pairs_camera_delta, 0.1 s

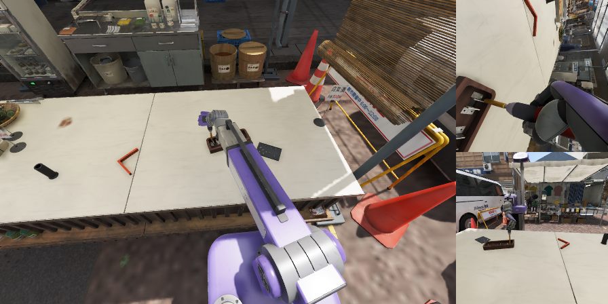R -104 -162 1001, 22 -9 97, -97 -7 22, 14, tips 15 32 121, 21 63 123, 4 58 121, -12 56 120, -28 58 108. Base. Head -5 54. Camera 1653, 0 -59 -81

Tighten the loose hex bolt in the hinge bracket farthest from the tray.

position x=+0 y=+0 z=+0 rotation rx=-0.6 ry=-0.4 rz=+0.3 grip=-14 thumb thumb_x=+2 thumb_y=+13 thumb_z=-4 index index_x=-1 index_y=-9 index_z=-2 middle middle_x=+0 middle_y=+0 middle_z=+0 little little_x=+0 little_y=+0 little_z=+0 | base forward=+0 left=+0 turn_left=+0.0
